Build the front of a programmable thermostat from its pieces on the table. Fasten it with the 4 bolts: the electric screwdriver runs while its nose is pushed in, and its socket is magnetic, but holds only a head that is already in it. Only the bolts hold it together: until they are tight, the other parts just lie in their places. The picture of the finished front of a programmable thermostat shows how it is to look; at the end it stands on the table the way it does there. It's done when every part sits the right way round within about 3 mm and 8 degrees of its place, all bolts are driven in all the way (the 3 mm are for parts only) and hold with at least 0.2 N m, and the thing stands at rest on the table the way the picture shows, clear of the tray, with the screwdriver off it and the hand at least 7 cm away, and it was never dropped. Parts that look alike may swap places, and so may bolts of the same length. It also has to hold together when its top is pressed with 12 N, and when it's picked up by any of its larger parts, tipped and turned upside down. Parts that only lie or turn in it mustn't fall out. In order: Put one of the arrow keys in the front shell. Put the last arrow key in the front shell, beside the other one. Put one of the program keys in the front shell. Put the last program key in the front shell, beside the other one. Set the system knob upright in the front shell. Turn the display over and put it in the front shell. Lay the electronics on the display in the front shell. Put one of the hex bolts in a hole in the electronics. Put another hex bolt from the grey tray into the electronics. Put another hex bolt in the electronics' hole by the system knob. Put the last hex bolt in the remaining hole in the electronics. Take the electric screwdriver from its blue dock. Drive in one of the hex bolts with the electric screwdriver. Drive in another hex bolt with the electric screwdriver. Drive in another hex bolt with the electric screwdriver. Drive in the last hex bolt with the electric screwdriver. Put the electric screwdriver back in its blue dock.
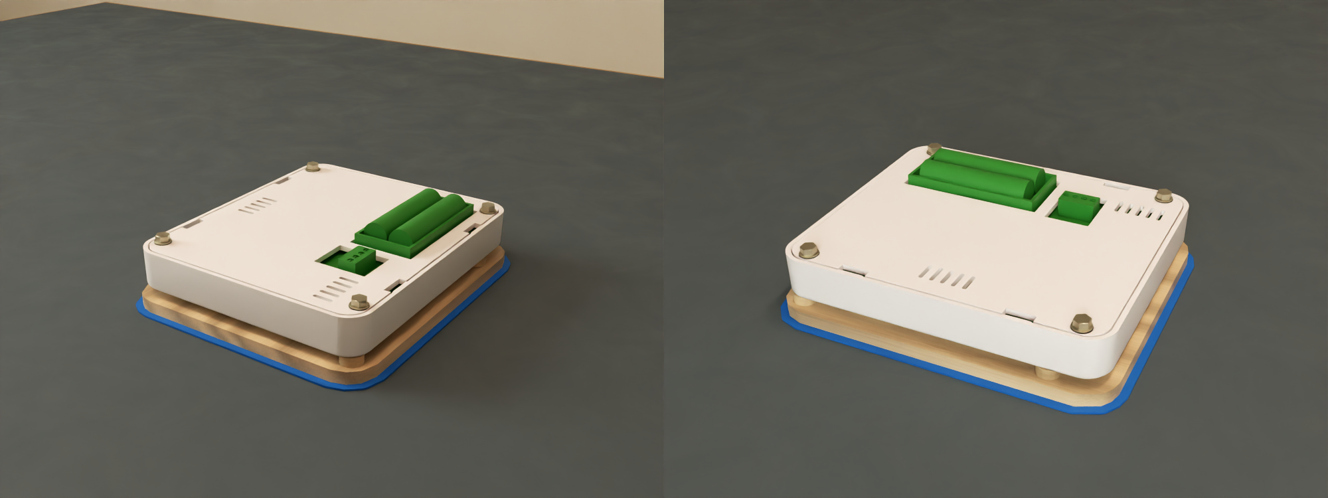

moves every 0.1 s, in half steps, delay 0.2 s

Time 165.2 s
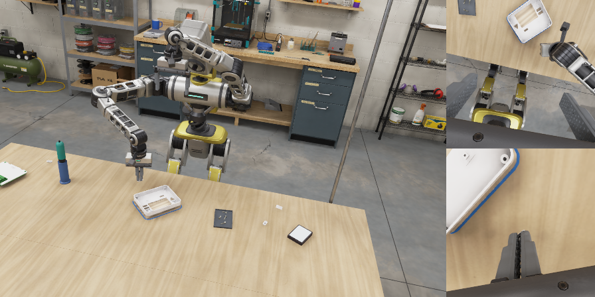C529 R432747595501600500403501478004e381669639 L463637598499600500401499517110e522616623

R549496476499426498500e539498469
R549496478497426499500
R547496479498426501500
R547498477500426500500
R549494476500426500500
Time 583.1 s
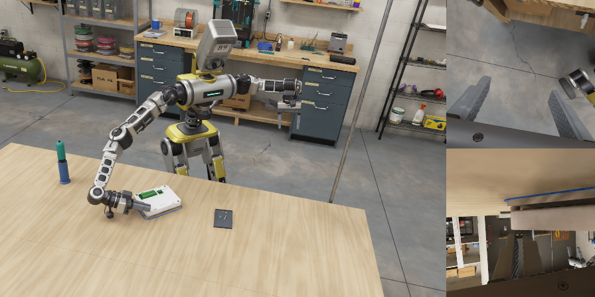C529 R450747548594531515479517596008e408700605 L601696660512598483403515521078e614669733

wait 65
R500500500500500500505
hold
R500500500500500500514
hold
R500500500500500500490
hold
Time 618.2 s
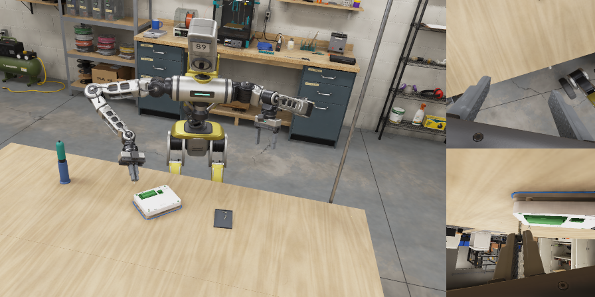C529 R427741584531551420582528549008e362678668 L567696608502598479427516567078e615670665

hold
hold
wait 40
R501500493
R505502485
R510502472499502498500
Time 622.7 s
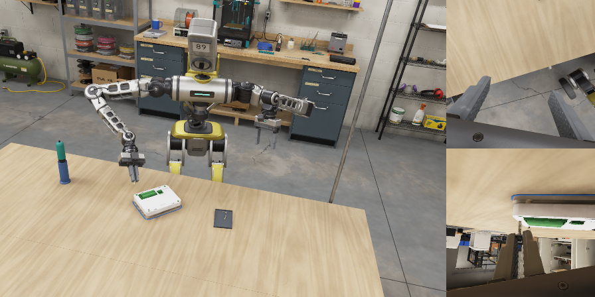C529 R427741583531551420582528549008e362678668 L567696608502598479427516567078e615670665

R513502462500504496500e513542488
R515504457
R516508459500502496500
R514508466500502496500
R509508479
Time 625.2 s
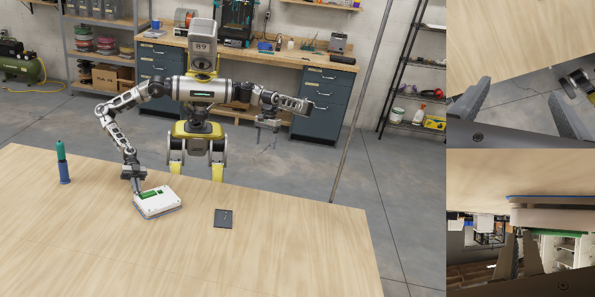C529 R432747571534531411586527543008e371704673 L567696608502598479427516567078e615669665

hold
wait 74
R500500500500500500505 L500500500500500500503
L496504495
R500500500500500500515 L491512489501498502490
L482524477501496502500
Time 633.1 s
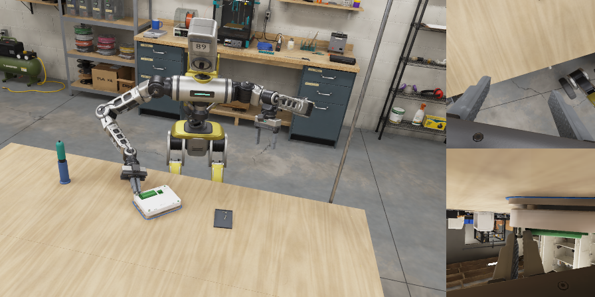C529 R432747571534531411587527542008e372705674 L567696608502598479427516567081e615670664

R503502501500500500489 L474536463503494503493
L463550450503494503500
R500500500 L454560439503492503492
R497494503 L450566436502490506500
R497488508 L450564434502490506492
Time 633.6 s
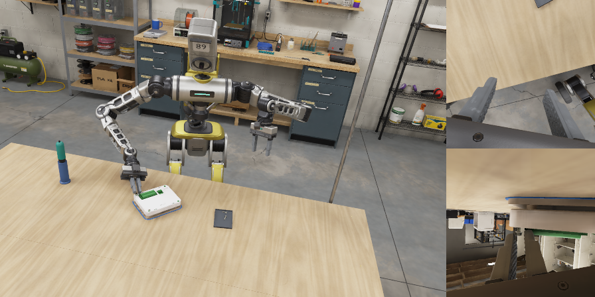C529 R432747572534531411587527542012e372705674 L559707597500598482423512563055e609675653

R495474515 L451564433502490506500
R491460521 L453566431504490505493
R489450522505502496500 L453568431503490503500
R492442518509504490500 L451568432502490504492
R495442515515510479500 L451568432502490506500
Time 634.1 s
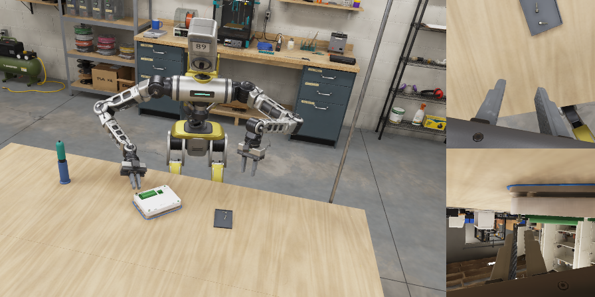C529 R430740575534531411587526542012e367696675 L547723581497599485418506557040e596684638

R498448512524516469500 L453568431504492505495
R499460509531522459500 L457564436502492504500
R499470509537526453500 L463562446502492504500
R498476512539530447500 L472554457501494502500
R498478512539534447500 L479544470501496502500
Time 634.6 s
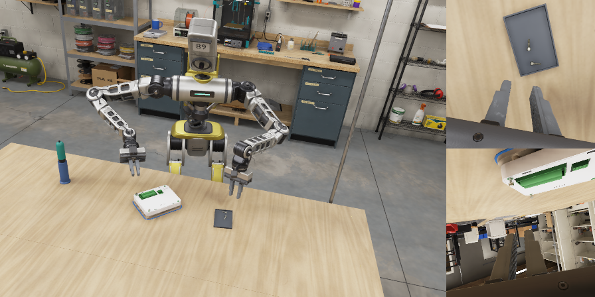C529 R429727579531541414595494531012e362679671 L535741564495599488413501550027e578691628

R498478512540536449500 L488532481
R500476511541538451500 L496520491498498501503
R500476511540540454500 L500510496
R499478513538542455500 L499504498500500500495
R497478514536546455500
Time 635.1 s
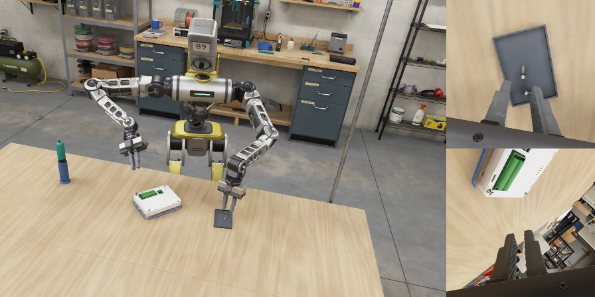C529 R429721582527557423584446490012e361670669 L531750558494599489412500547030e571693626

R498476512537548457500
R498476512535548458500
R498476512535550460500
R499476513534552462500
R499476513533554463500
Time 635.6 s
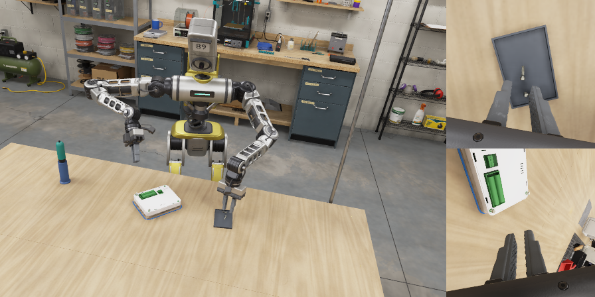C529 R428715585521571433542432440012e361674668 L531750558494599489412500547024e571693626

R497478514531556466500
R497478514530558468500
R499476513531560470500
R498476512529562471500
R498476512528562474500
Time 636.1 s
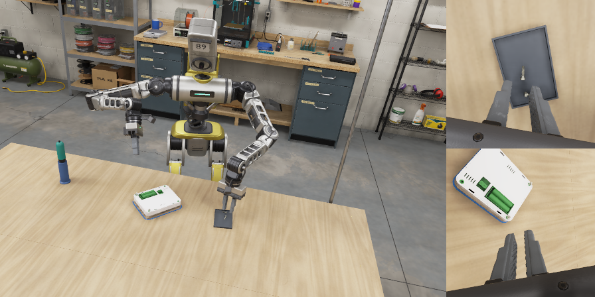C529 R428707589515584448477452415012e366686659 L531750558494599489412500547024e571693626

R500478511527564476500e525510449
R500476511528566478500e514484454
R499476513527566481500e505462464
R495476515525568481500e501456471
R497476514522568485500e500456474 Le506494500
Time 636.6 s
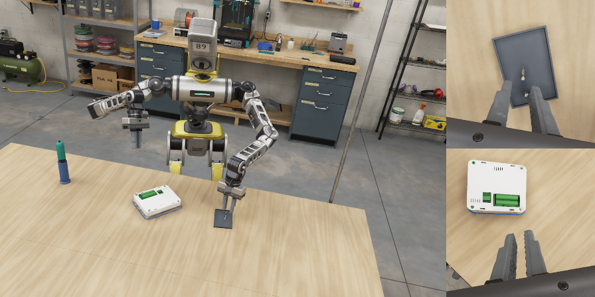C529 R428702592509592462428480434012e371685647 L531751558494599489412500547024e571693626

R499476513521564487500e502458478
R498478512517556489500e502462484
R499484509514544492500e500470489
R499490507509530496500e500476494
R502492504506516498500
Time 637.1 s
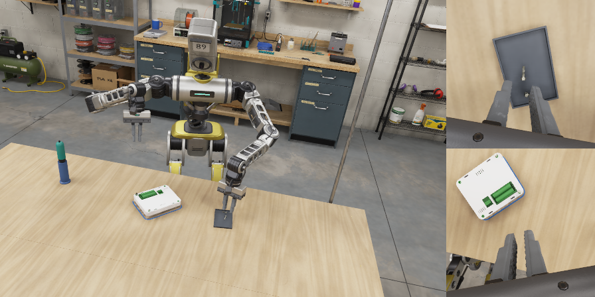C529 R427695596502597477401499484012e371675642 L531751558494599489412500547024e571692625

hold
R500500500
hold
hold
hold
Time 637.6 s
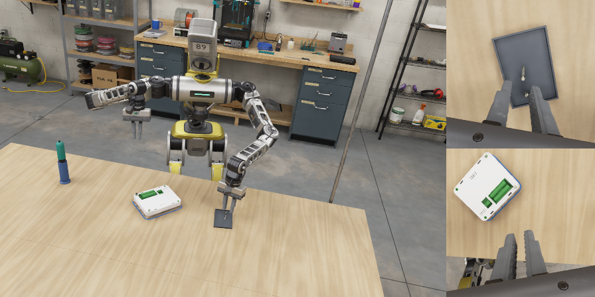C529 R427694596502598480400500491012e371673641 L531750558494599489412500547024e571692625

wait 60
L500502500500500500496
L500508500500498500500
L498518501500494500494
L496526500500492500500
L496528500498494501500
L497526497498496501500
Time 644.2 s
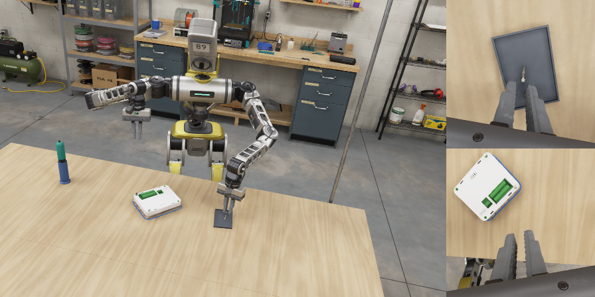C529 R427694596502598480400500491012e371673641 L530754558495599489410500544014e570693625

L499522498
L499516498
L500508500500500500503
hold
L500504500500500500495
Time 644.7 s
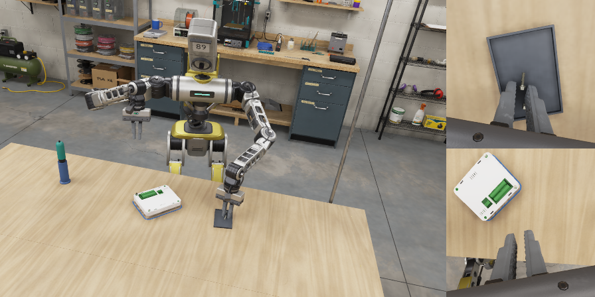C529 R427694596502598480400500491012e371673641 L530758557494599488410500543017e569695626

L500504500500500500483
hold
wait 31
L500498500
L500490500
L494478502503496503500
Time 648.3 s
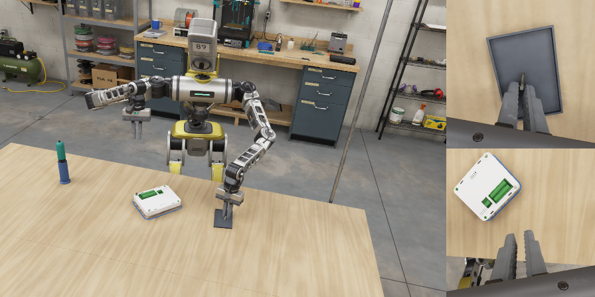C529 R427694596502598480400500491012e371673641 L530758557494599488410500543008e569695626

R500500500 L486470508505490507500
L468466517510480513500
L450464525517468521500
L429468533526460528500
L416472538533452534500
